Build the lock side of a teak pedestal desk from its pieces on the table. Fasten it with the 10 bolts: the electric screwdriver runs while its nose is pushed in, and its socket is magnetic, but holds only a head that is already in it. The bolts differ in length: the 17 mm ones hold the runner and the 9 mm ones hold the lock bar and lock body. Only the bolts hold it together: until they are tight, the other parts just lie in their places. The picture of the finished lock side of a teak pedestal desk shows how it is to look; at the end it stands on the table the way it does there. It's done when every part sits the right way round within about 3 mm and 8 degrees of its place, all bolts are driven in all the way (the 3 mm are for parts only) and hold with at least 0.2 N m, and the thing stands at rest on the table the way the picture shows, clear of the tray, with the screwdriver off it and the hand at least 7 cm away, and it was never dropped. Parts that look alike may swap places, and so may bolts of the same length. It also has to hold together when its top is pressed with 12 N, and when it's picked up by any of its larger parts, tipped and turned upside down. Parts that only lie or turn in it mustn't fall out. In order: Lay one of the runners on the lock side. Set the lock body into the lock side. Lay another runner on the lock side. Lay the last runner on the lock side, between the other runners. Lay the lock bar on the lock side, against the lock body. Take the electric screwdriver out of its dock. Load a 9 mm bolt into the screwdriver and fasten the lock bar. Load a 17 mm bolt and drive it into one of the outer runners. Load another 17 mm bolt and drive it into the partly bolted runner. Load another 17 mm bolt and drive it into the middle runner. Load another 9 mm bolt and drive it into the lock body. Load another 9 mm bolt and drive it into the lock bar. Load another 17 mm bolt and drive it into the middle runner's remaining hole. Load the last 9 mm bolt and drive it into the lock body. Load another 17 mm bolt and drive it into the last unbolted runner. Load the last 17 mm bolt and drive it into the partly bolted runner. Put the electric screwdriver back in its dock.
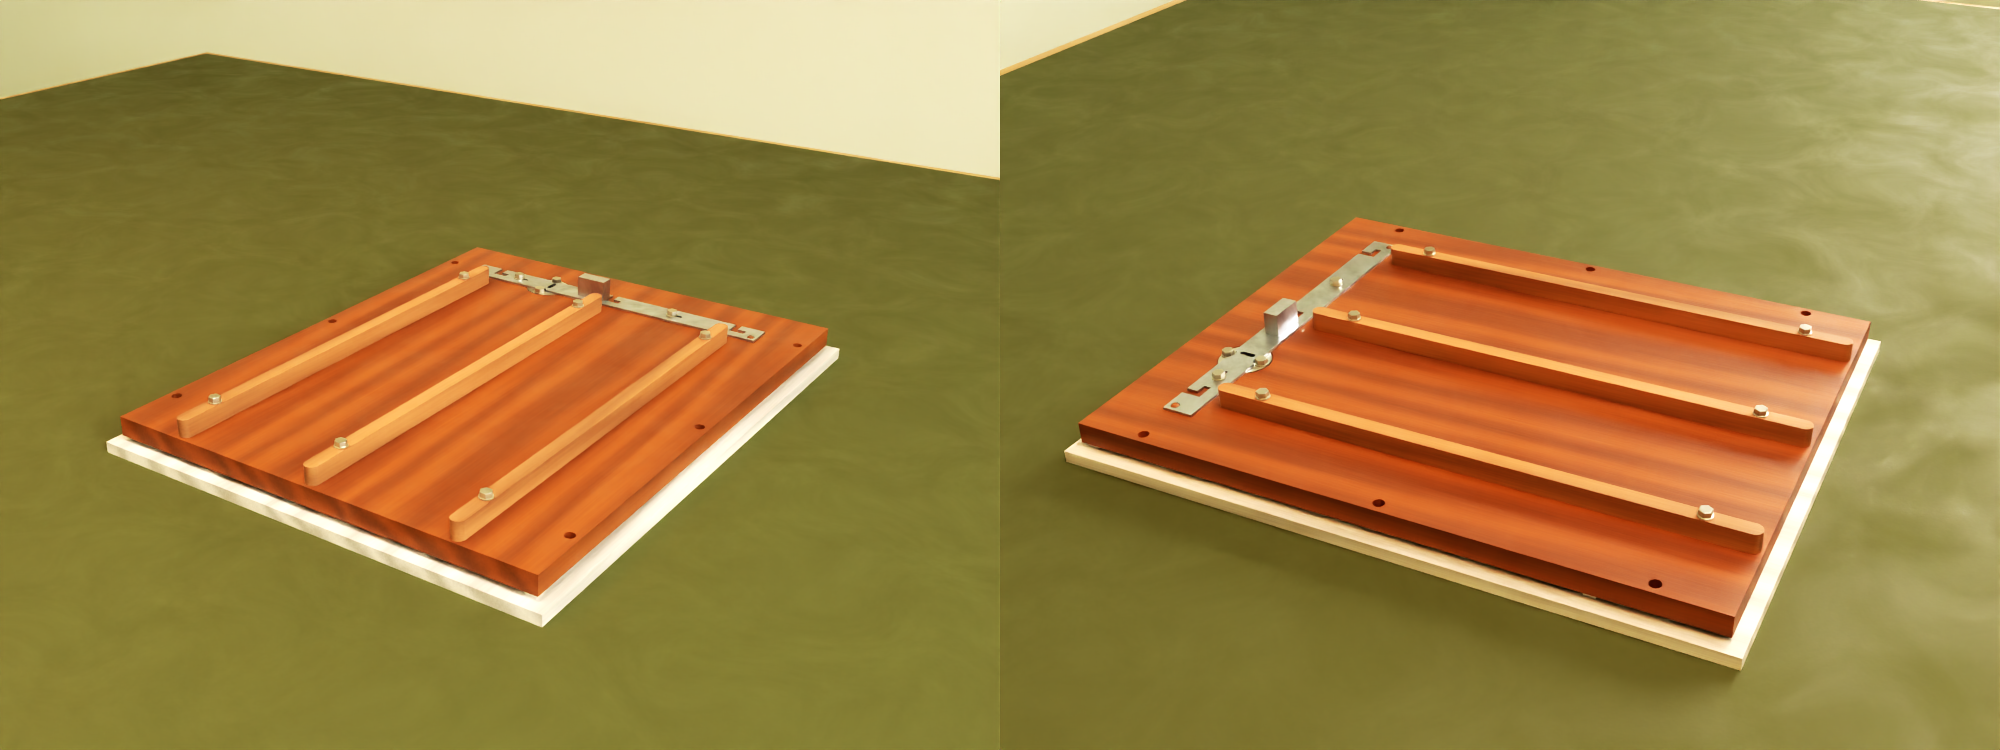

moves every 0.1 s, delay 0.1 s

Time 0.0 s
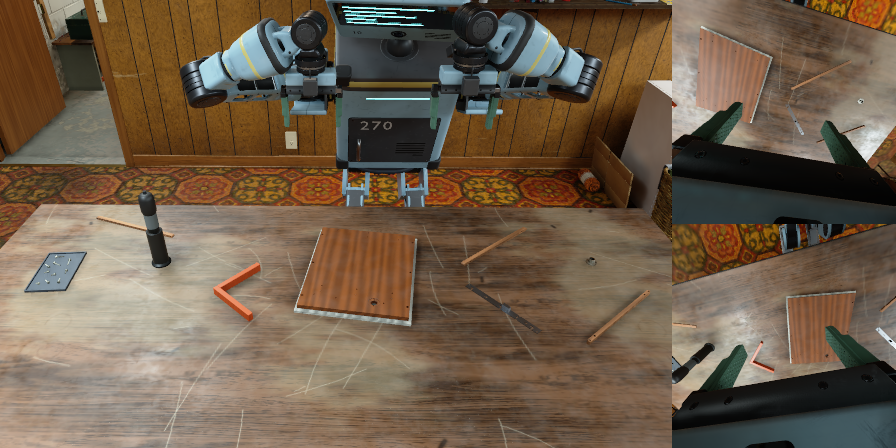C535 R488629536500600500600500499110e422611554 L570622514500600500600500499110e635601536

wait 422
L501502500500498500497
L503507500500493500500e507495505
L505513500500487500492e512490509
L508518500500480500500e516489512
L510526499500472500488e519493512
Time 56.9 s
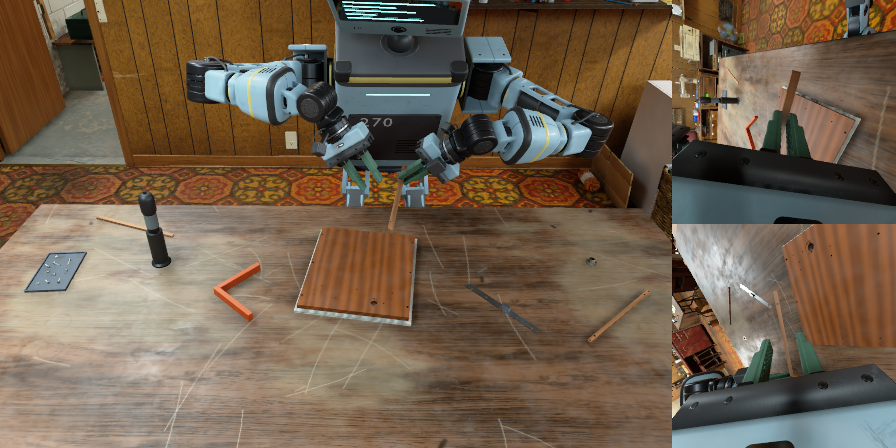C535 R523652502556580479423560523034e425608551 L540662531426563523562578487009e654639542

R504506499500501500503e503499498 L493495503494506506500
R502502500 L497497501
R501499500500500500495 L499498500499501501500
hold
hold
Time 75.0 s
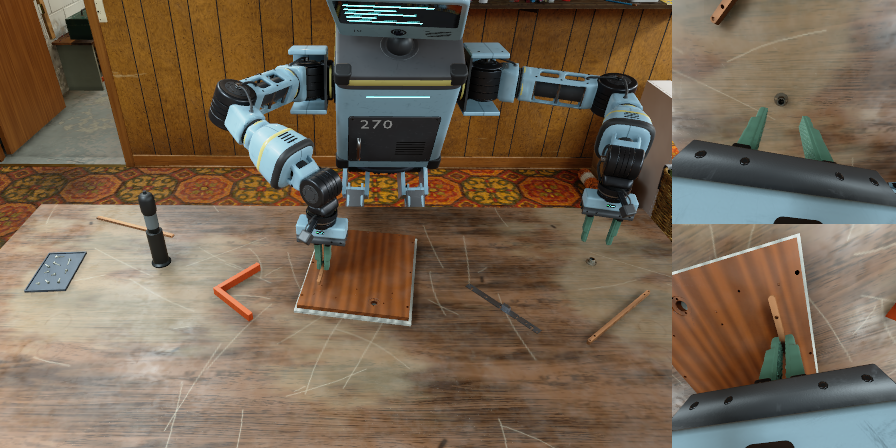C535 R494700488501600500401501517007e441618538 L662694508500600501403500526046e685628580

R501510500
R501507500
R500504500
hold
hold
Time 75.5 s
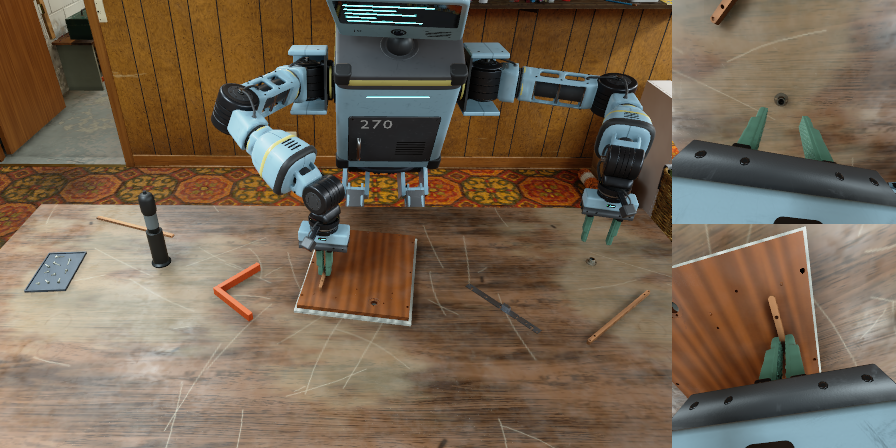C535 R495704488500600500401500516007e442620537 L662694508500600501403500526046e685628580

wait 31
R500501501
R500502501
R500504500
hold
R501502500
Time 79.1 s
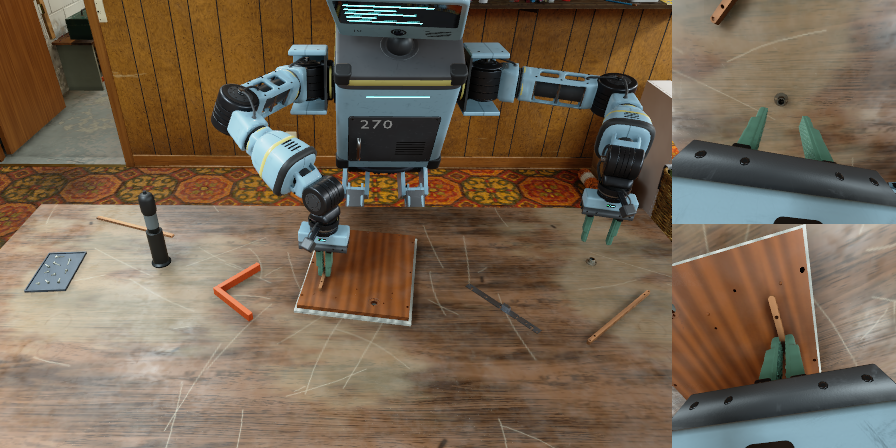C535 R495704489500600501401500516007e442621537 L662694508500600501403500526046e685628580

hold
hold
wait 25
R500501500500500500514
R500501500500500500512
R500501500
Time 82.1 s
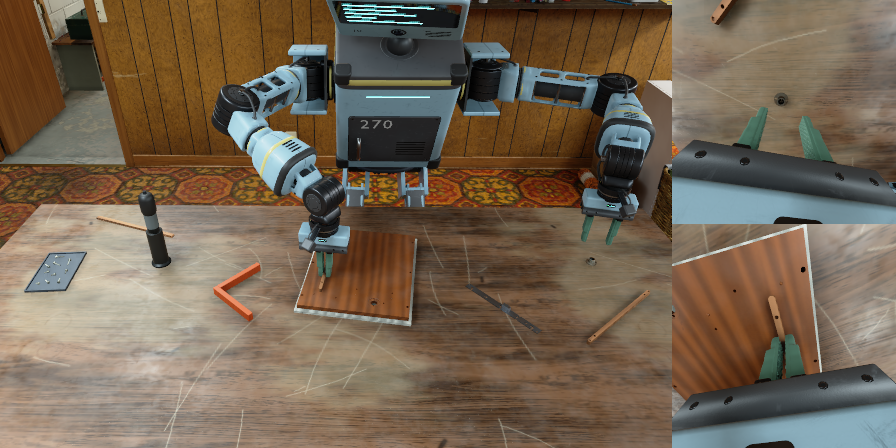C535 R495705489500600500401500516019e442621537 L662694508500600501403500526046e685628580

hold
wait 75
L500501500
L501505500
L502510499
L503517498
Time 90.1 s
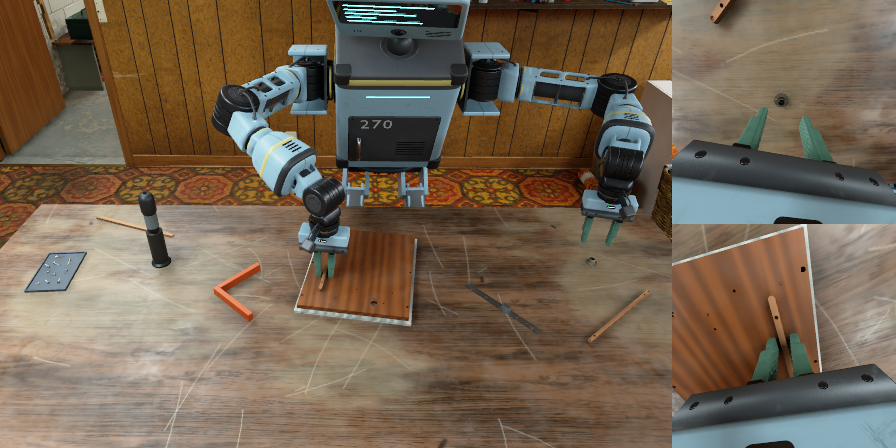C535 R495705489500600500401500516019e442621537 L662696507500600501403500526046e684629580

L503522498
L503521498
L502518499
L501515499
L500513500
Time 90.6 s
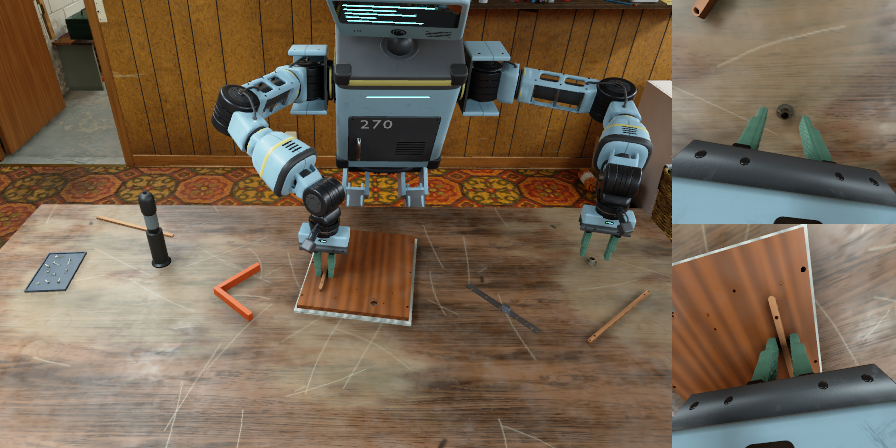C535 R495705489500600500401500516019e442621537 L663707507500600501403500526046e684631578

L500509500
L500506500
hold
hold
hold
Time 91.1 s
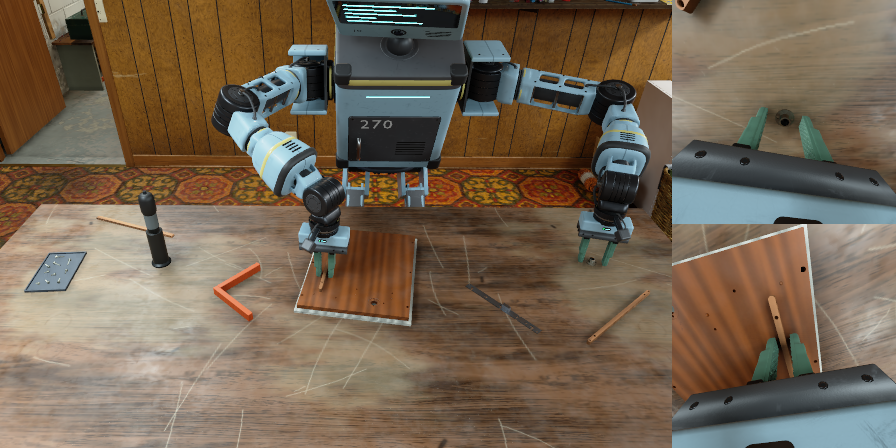C535 R495705489500600500401500516019e442621537 L663710507500600501403500526046e683632577

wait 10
L500500500500500500460
L500500500500500500460
L500500500500500500460
L500500500500500500470
hold
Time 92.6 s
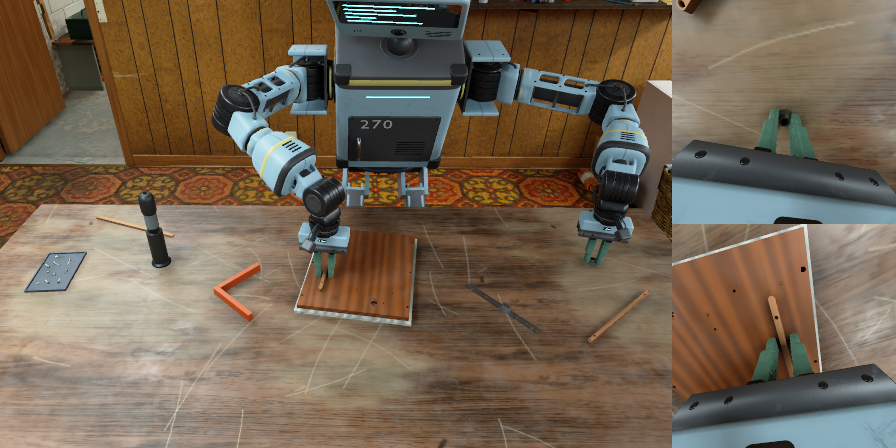C535 R495705489500600500401500516019e442621537 L663710507500600501403500526014e683632577

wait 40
R500499500 L500499500
R500496500 L500495500
R501491500 L500490500
R502483501500500499500 L499483500
R505477502501500497505 L497477500500500501500
